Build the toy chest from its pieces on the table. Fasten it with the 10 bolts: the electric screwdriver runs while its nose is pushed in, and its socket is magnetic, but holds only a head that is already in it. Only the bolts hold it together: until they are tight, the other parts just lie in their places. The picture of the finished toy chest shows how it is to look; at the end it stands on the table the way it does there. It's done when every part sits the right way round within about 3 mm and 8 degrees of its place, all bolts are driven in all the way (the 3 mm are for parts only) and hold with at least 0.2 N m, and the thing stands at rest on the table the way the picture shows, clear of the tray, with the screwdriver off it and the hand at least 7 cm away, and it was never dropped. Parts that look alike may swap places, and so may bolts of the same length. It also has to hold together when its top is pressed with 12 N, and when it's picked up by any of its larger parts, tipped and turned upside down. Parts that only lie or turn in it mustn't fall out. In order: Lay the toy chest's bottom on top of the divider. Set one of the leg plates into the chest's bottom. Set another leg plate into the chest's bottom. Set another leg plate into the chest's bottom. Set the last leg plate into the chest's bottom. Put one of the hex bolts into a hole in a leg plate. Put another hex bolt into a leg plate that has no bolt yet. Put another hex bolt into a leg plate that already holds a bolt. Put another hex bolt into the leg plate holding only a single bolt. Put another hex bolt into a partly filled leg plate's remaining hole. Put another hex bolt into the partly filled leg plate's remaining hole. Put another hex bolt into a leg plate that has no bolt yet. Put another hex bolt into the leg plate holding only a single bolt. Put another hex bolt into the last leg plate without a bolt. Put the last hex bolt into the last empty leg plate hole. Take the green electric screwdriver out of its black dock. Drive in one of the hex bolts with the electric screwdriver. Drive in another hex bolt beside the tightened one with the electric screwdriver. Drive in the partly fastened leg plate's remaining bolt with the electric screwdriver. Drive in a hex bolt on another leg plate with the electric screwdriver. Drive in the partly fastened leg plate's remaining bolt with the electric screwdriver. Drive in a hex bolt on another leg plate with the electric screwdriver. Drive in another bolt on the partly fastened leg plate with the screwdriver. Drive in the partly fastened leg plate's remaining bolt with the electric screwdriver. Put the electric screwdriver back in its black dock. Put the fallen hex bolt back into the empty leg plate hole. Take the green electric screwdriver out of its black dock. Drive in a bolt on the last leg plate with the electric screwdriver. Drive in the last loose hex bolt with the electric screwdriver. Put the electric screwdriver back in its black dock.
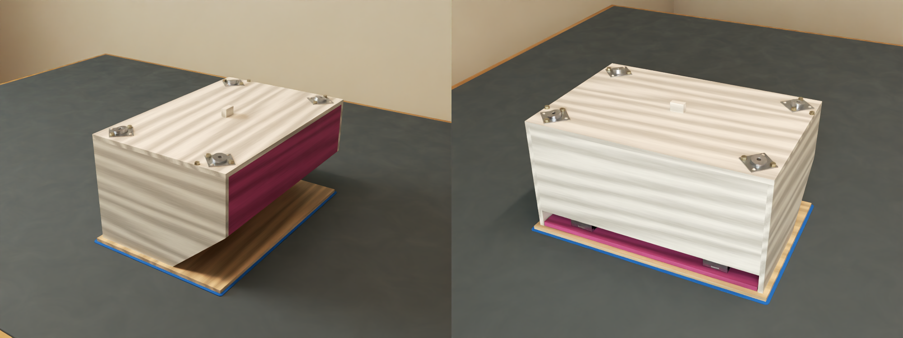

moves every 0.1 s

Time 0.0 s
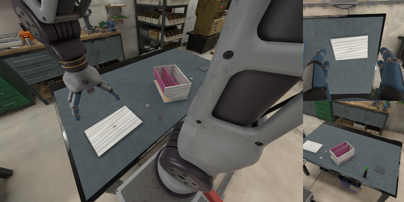C546 R449572315500600500424500435126t518426647i518574647m482574647r482426647e523467274

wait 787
Rt500501500i500499500m500499500r500501500
Rt500504501i500495502m500495502r500505502
R499501500500501500500t500510503i500485504m500485504r500515504
R498502499500504500500t500521505i500469506m500469506r500531506
R497504498500508500500t500526504i500461503m500461503r500539503
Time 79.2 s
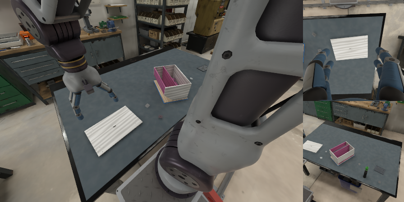C546 R449573315500600500422500437105t518437650i518559651m482559651r482441651e523467274

R495507497500513500500t500528501i500458498m500458498r500542498
R492510497500518500500t500521498i500469494m500469494r500531494
R488513495500523500500t500518495i500476490m500476490r500524490
R486516493500526500500t500475496i500531497m500530497r500470497
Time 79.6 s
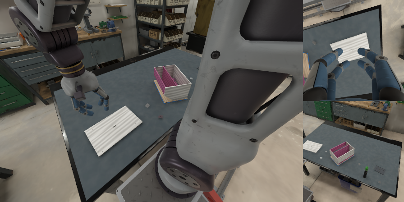C546 R446576314500600500410500457031t518468649i518515647m482515647r482485647e519467276

R483520492500529500500t500474497i500537500m500537500r500463500
R481523492500531500500t500490498i500527501m500527501r500473501
R478525491500534501500t500506499i500508499m500509499r500491499
R477527490500535501500t500505499i500499499m500499499r500501499
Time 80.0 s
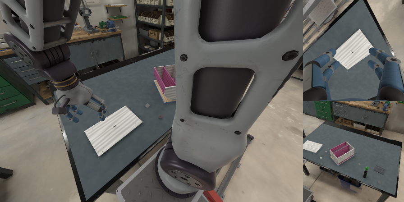C546 R438585311500600500400500499078t518452647i518546647m482546647r482454647e509468280

R476528489500536501500t500503500i500496497m500496497r500504497
R475528489500537500500t500505497i500495496m500495496r500505496
R475528489500537500500t500509493i500494494m500494494r500506494
R475529490500537501500t500510488i500494492m500494492r500506492
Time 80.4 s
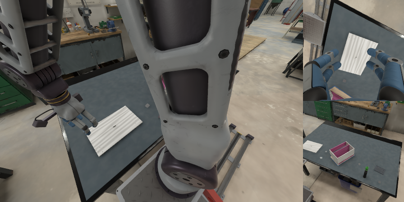C546 R428597306501600500412500548066t518458644i518540643m482540643r482460643e496472283

R476530489500537501500t500509488i500496493m500496493r500504493
R476530488500537501500t500504494i500496493m500496493r500504493
R476530488500537501500t500504495i500494493m500494493r500506493
R476530489500537501500t500506497
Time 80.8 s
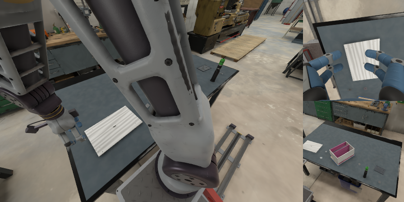C546 R419609302500600500447500585050t518467633i518533633m482533633r482467633e481477285

R476530489500537500500t500506498i500493497m500493497r500507497
R476529489500537500500t500505499i500497499m500497499r500503499
R476529489500537501500t500504500i500495500m500495500r500505500
R475530490500537501500t500504500i500495500m500495500r500505500
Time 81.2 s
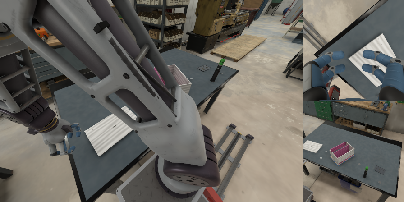C546 R409621297500600500496500600038t518474630i518527631m482527631r482472631e468485285

R475529489500537501500t500502499i500490498m500490498r500510498
R476528489500537501500t500506496i500483493m500483493r500517493
R478526489500536501500t500512494i500477488m500477488r500523488
R479524490500534500500t500500501i500505502m500505502r500495502
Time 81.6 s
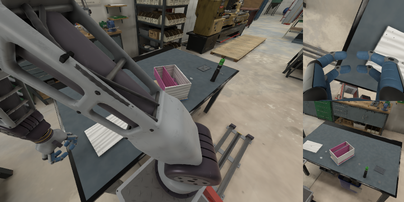C546 R399632293500600500545500589013t518482627i518510624m482510624r482490624e456494284

R483519492500528500500t500496504
R487515493500522500500t500493504
R492509496500514501500
R495505498500507501500
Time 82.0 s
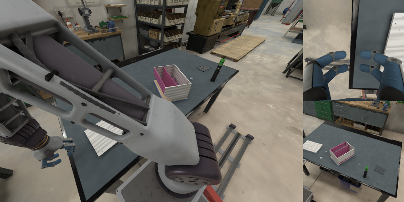C546 R394639290500600500571500570029t518477630i518522630m482522630r482478630e449500283

hold
hold
hold
hold
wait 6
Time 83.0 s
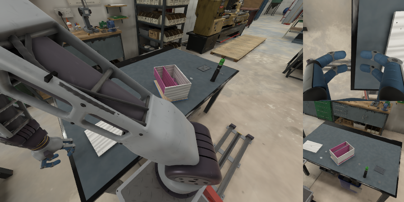C546 R393639290500600500572500569030t518477630i518523630m482523630r482477630e449500283

B500494500
B500484500
B500470500
B500457500
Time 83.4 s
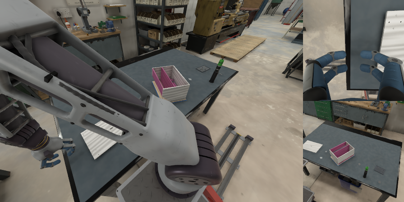C545 R396638294500600500572500569030t518477630i518523630m482523630r482477630e450499285

B500447499
B500439499
B500434499
B501430500
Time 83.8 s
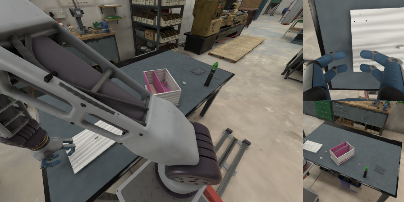C546 R394635296500600500572500569030t518477630i518523630m482523630r482477630e447496286

B501431500
B500434500
B500440499
B500448499
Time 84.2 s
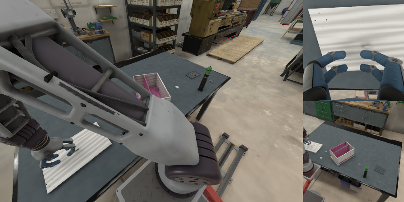C546 R389643291500600500571500570030t518477630i518523630m482523630r482477630e443504282

B500458500
B500470500
B501483500
hold
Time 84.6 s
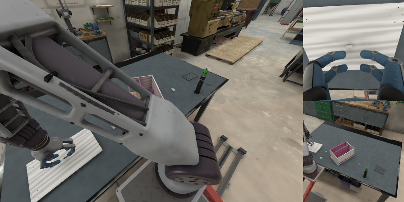C546 R388638289499600500572500569030t518477630i518523630m482523630r482477630e444499282

hold
hold
hold
hold
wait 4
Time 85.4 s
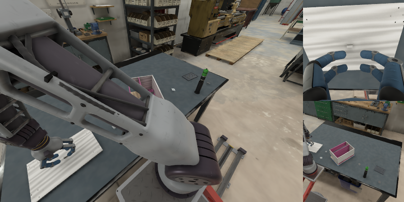C546 R388638289500600500572500569030t518477630i518523630m482523630r482477630e444499282

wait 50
R499499499
R498500497
R497502496
R497505496
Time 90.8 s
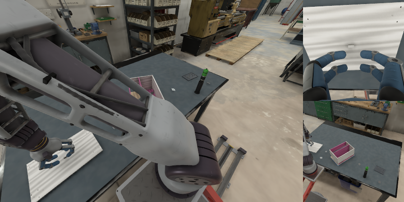C546 R387639288500600500572500569030t518477630i518523630m482523630r482477630e443500282

R498507497
R499506498
R500505499
hold
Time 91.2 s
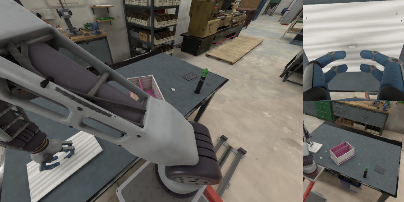C546 R387641287500600500572500569030t518477630i518523630m482523630r482477630e442501281

hold
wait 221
R500501500
R499503500
R499506500
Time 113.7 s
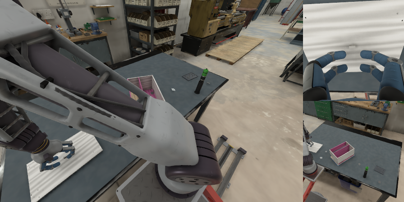C546 R387641287500600500572500569030t518477630i518523630m482523630r482477630e441502281

R498509500500499500500
R498511500
R498514501500499500500
R499514501
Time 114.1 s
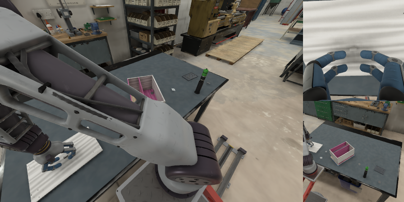C546 R386646287500600500571500570030t518477630i518523630m482523630r482477630e439505282

R499513501
R499510500
R499508500
R500505500
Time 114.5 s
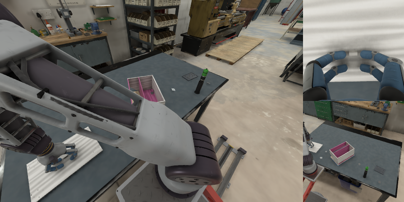C546 R385650288500600500571500570030t518477630i518523630m482523630r482477630e436508282

R500503500
hold
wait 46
Rt500505500i500497500m500497500r500503500
Rt500506500i500495500m500495500r500505500
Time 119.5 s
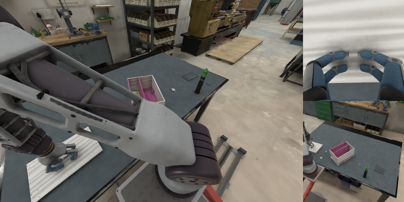C546 R385651288500600500571500570028t518478630i518522630m482522630r482478630e436508282

hold
Rt500503500i500495500m500495500r500505500
Rt500502500i500495500m500496500r500504500
Rt500502500i500495500m500495500r500505500
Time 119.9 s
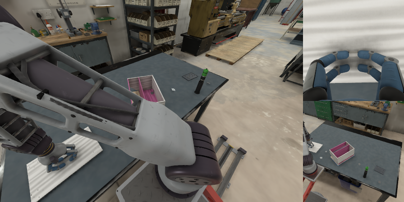C546 R385651288500600500571500570017t518483631i518516630m482516630r482484630e436508282

Rt500503500i500498500m500495500r500505500
Rt500501500i500501500m500495500r500505500
R500501500t500498500m500495500r500505500
Rm500495501r500505501
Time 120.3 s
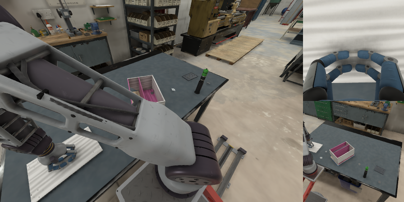C546 R385651288500600500571500570017t518484631i518517631m482511630r482489630e436508282

Rm500495500r500505500
Rm500495500r500505500
Rt500504499i500496499m500498498r500502498
Rt500508497i500491496m500494495r500506495
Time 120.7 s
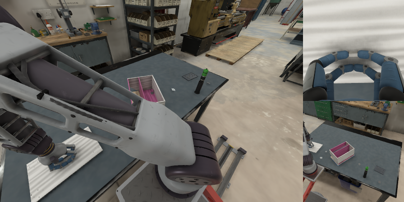C546 R385651288500600500571500570017t518483631i518516631m482507631r482493631e436509282

Rt500510496i500487494m500490493r500510493
R500499500
Rt500508496i500488494m500490495r500510495
hold
hold
Rm500490494r500510494
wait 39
Rt500508495
hold
hold
hold
R500498500
R500497500
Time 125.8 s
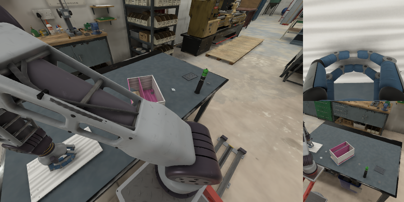C546 R385651288500600500571500570012t518486630i518515630m482506630r482494630e436508282

R500494500
R501491500
R501487500
R501486500
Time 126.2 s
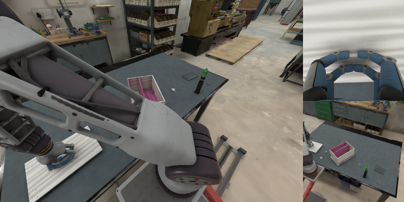C546 R386648288500600500571500570012t518486630i518515631m482506630r482494630e438506282

R500489500
R500493500
R499496500
hold
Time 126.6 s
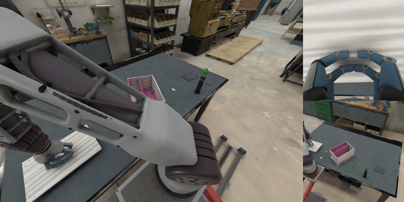C546 R386645288500600500571500570012t518486630i518515630m482506630r482494630e439504282

R500499500
hold
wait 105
Rt500508496
hold
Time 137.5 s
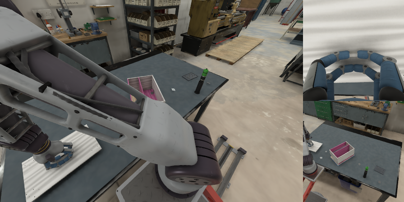C546 R386645288500600500571500570012t518486630i518515631m482506630r482494630e439504282

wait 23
R500499500
R500497500
R500493500500499500500
R501485500
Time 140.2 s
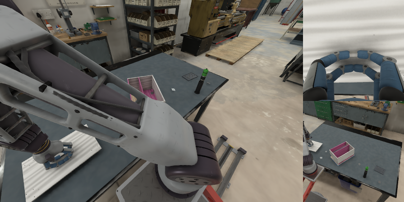C546 R386644288500600500571500570012t518486631i518515631m482506630r482494630e440504282

R502476502
R505467506500498500500
R510463511500497500500
R516462516500495500500
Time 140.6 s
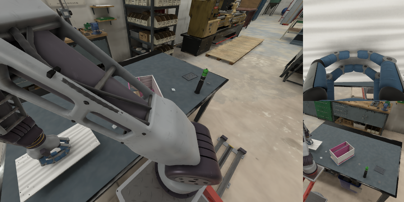C546 R388632290500600500569500572012t518486631i518515631m482506630r482494630e447496282

R521465521500493500500
R525468525500491499500
R527472529500491499500
R530474531500490499500
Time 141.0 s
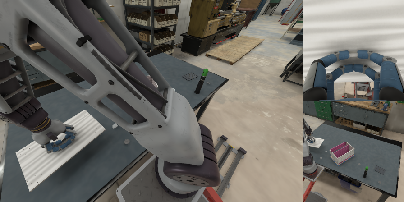C546 R397619300500600500561500579012t518486631i518515631m482506630r482494630e459487286

R531476532501490500500
R532478531501491500500
R531480531500491499500
R532482532500491499500
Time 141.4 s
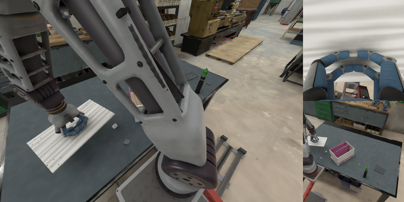C546 R410610312500600500550500587012t518486631i518515631m482506630r482494630e472480290

R533483533500491500500
R533484534501491500500
R532486535501491499500
R532489535501490499500
